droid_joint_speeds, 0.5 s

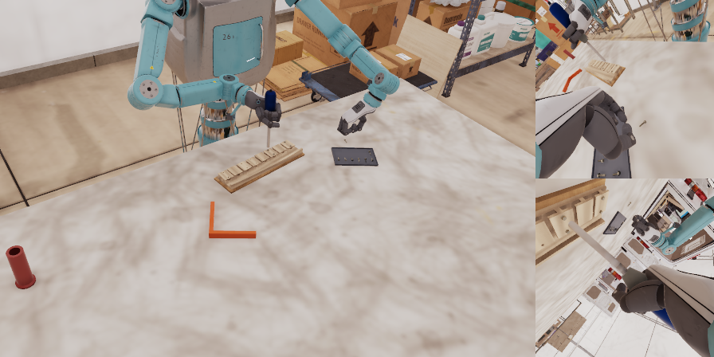R joints 50 37 -91 122 -47 -69 4, 493 -91 172, 94 -33 -5, 33 94 -1, 0, tips 37 63 103, 19 34 73, 5 33 72. L joints 58 26 -42 58 77 -89 -85, 533 221 42, -1 11 -99, 20 97 11, 0, tips 18 -36 106, 18 -58 108, 6 -43 74. Torso joints 291. Base. Camera 1548 -922 1060, -61 47 -64, 57 82 6

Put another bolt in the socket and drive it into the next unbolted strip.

[0.00, 0.00, 0.00, 0.00, 0.00, 0.00, 0.00, 1.00, 0.000, 0.000, 0.000, 0.000, 0.000, 0.000, 0.000, 0.000, 0.000, 0.06, -0.06, 0.04, -0.27, 0.12, -0.09, -0.40, 1.00, 0.000, 0.000, 0.000, 0.000, 0.000, 0.000, 0.000, 0.000, 0.000, 0.000, 0.000, 0.000, 0.000]
